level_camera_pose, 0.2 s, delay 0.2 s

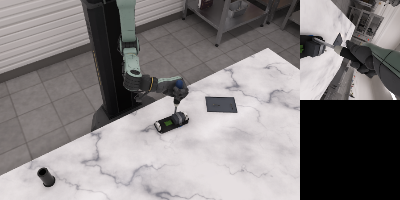R 171 841 696, 74 33 -59, 61 4 79, 0, tips 80 114 95, 28 38 84, 7 37 70, -16 38 60. Camera 996, 0 76 65, 100 0 0
R543710424574533441561504579000t500500500i500500500m500500500r500500500

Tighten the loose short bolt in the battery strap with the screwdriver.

R543711424574533441561504579000t499500501i500500496m500503500r500503498
